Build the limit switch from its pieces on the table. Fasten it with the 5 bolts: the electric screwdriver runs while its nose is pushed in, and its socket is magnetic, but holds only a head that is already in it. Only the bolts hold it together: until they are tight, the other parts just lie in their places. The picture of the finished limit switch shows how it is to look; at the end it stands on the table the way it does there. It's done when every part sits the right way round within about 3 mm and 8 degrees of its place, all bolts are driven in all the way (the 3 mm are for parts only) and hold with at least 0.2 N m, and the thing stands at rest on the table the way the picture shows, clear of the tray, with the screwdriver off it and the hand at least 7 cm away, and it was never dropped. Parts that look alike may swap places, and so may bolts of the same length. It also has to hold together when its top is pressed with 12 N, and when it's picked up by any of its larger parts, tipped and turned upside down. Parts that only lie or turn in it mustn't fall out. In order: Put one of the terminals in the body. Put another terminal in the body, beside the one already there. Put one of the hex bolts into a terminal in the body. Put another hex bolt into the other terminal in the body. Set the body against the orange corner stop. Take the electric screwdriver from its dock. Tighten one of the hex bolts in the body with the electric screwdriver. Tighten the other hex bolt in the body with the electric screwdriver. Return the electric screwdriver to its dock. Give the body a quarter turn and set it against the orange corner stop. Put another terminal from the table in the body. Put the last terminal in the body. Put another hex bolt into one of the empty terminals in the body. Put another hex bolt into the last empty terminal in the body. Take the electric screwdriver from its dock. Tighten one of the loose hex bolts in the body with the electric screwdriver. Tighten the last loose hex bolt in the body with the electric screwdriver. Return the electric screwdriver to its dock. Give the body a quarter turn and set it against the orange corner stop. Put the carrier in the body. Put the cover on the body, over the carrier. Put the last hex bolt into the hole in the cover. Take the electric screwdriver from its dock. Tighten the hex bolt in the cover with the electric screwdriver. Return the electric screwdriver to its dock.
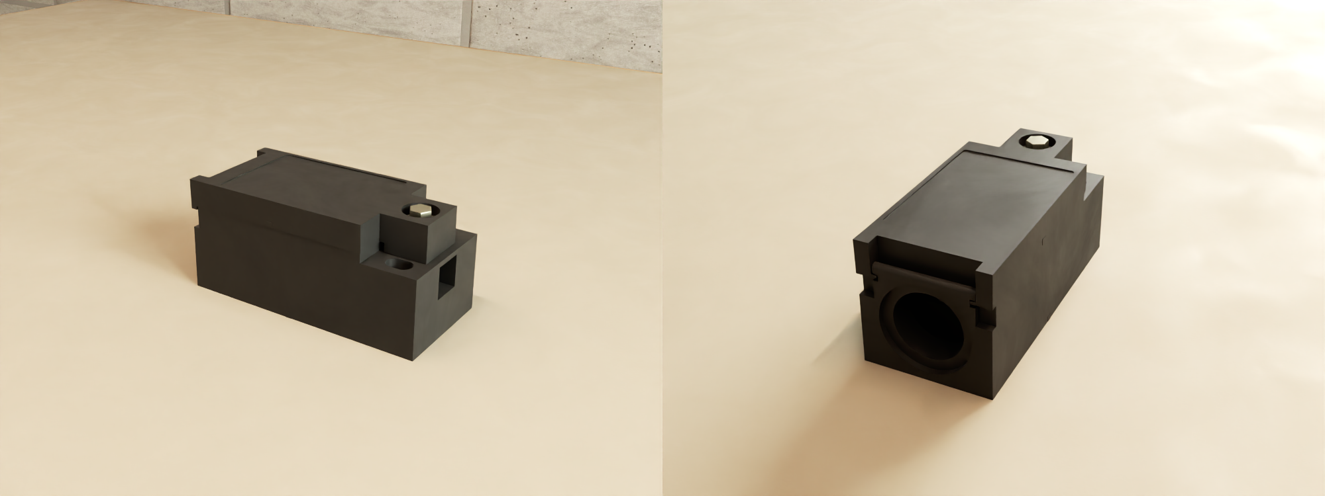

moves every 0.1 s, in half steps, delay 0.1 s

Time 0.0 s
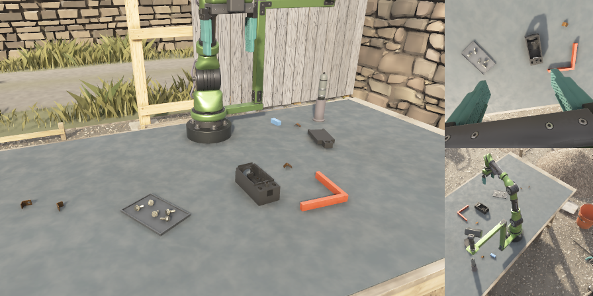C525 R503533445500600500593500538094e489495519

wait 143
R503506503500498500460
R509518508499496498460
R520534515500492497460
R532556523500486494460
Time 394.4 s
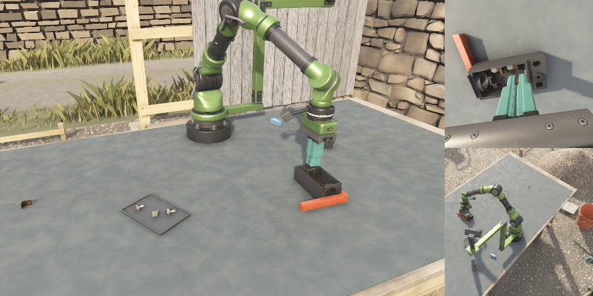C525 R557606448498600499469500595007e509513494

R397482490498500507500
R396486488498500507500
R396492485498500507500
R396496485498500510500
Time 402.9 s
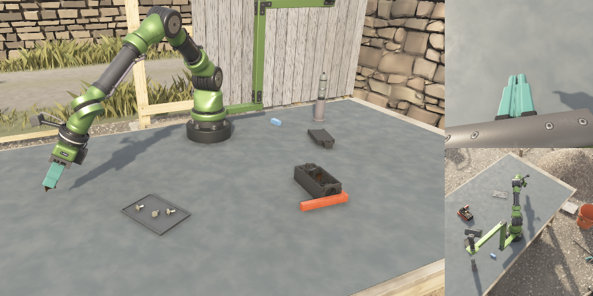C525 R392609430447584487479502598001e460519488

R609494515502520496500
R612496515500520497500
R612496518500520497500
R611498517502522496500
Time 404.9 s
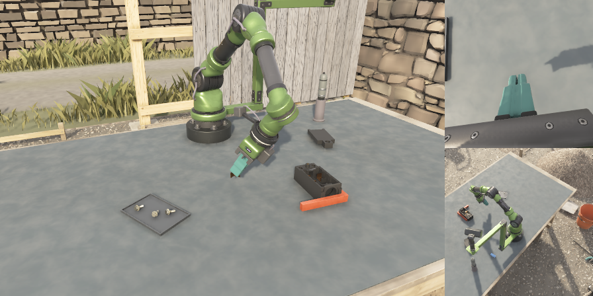C525 R509611445456585529555500584001e516519492

R586526512501512502500
R566532510501508502500
R539532506501504502500
R517528501500502500500
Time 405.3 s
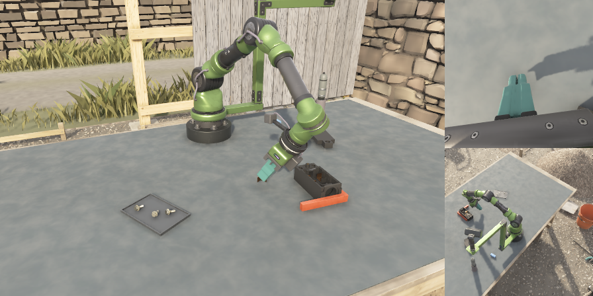C525 R526617448456584533561500580001e524527490

R504518499
hold
R500500500
hold
hold
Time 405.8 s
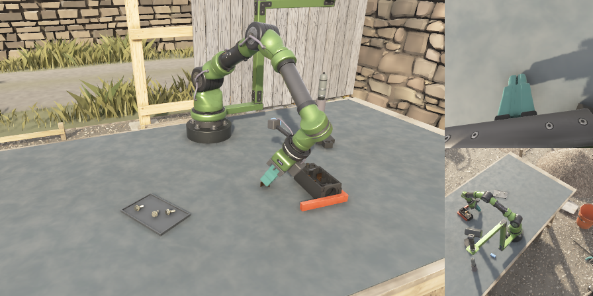C525 R527620448456584533561501579001e526530489

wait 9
R500502500
R500506500
R500508500500500500514
R500504500500500500512
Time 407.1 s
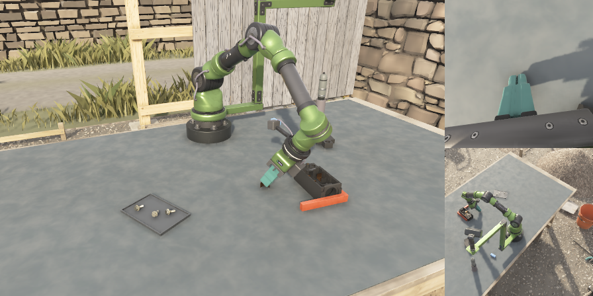C525 R527620448457584533561500579001e526530489

hold
hold
hold
hold
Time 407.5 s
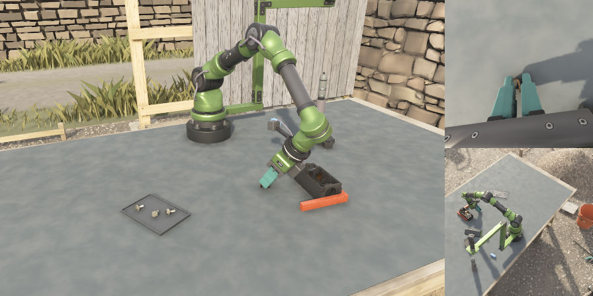C525 R527621448457584533561500579013e526530489

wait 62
R500494500
R501480502
R501470502499506498500
R500470500496520495500
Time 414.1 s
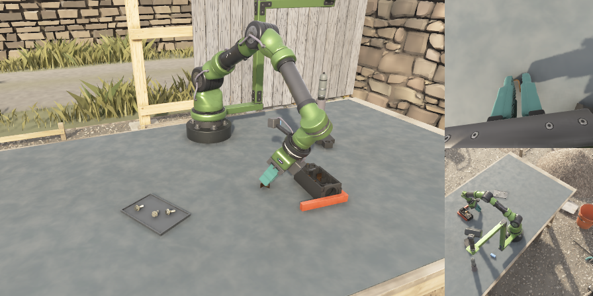C525 R528618448457584533561501579013e526529489

R499478498494536492525
R499484498491550489500e479482500
R496490498493560488500
R495492497497564490500
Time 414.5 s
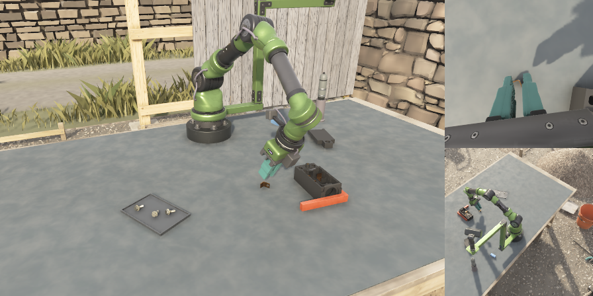C525 R527614448473588539582500557023e522525490

R495494497501566492500
R496496498506566492500
R495498497510564494500
R493498495513562494500
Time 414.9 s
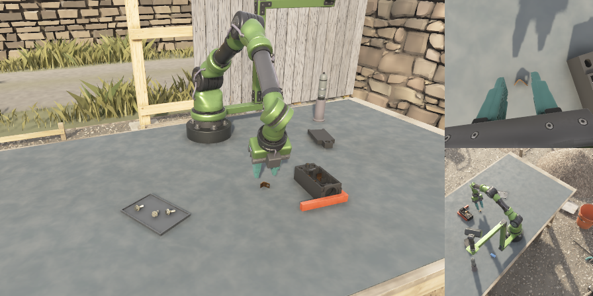C525 R526613447501588547599493511038e515523487

R495500497517562496500
R493502498523562496500
R495506497526558497500
R496508498527550498500
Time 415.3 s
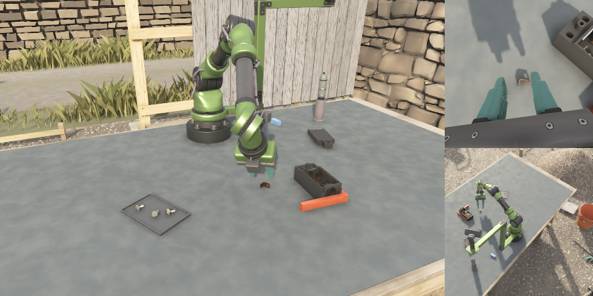C525 R525613446527580553593493464038e510525483

R499510498524540498500
R499512498517526499500
R499512498510514499500
R500506500
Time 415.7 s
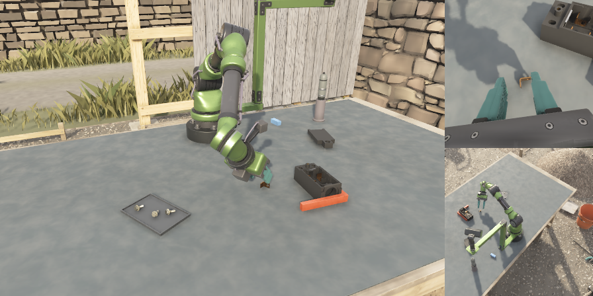C525 R524615446542571556581499441038e506530478

hold
R500500500500500500500
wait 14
R501508502500500500475
R501518502500502500500
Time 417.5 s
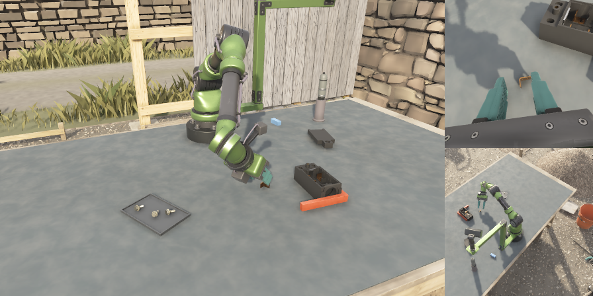C525 R524616446543571556580500440038e505531477

R501524502e512512498
R500522503498502501500
R500516503
R500508500
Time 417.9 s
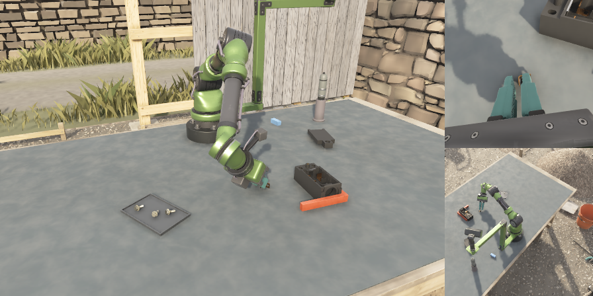C525 R525620447543571556579500439013e507533477

hold
hold
hold
R500500500500500500487
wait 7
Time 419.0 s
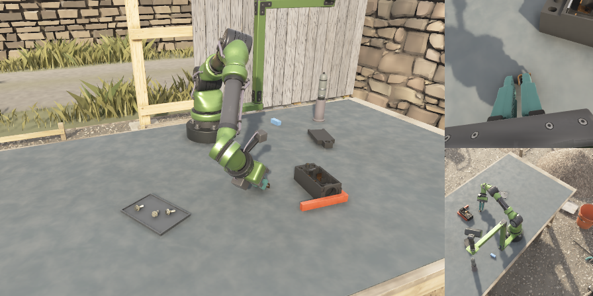C525 R525621447543571556579500439013e507533476

hold
hold
hold
hold
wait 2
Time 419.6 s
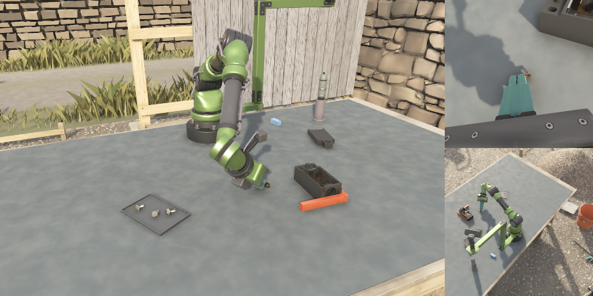C525 R525621447543571556579500439000e507533476

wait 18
R500488500
R501472502497500503500
R511452501492500509500
R525434502483502517500
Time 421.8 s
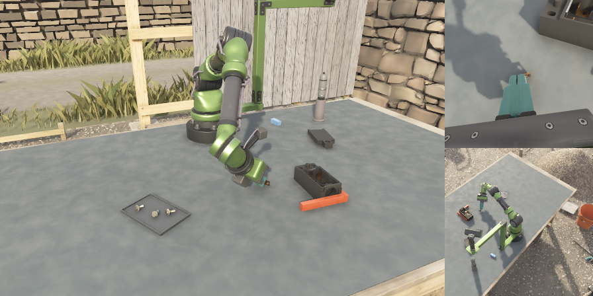C525 R525618447543572555579500438000e507531478

R546432505475502526500
R563438510469502531500
R577452514466502534500
R585464515463504537500
